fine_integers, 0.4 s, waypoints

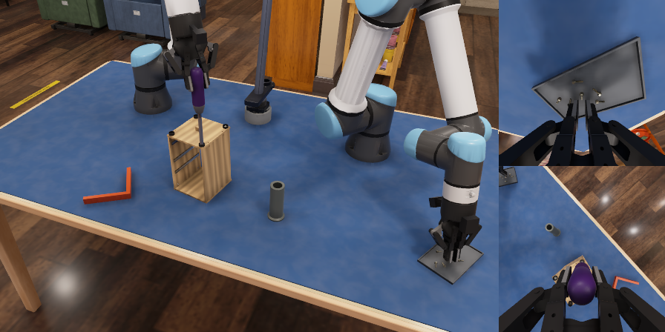R 501 28 383, 23 26 -94, 75 -67 -1, 31. L 487 692 37, 21 14 -97, -57 82 0, 10. Camera 1363 506 845, -75 -30 -59, -37 93 0
50092,2821,38279,-26970,-12077,-4773,3146,48679,69209,3705,-8658,27609,1077,1000

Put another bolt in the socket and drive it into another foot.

50097,2822,38280,-26976,-12083,-4786,2164,48644,69283,2827,-8667,27612,1077,1000
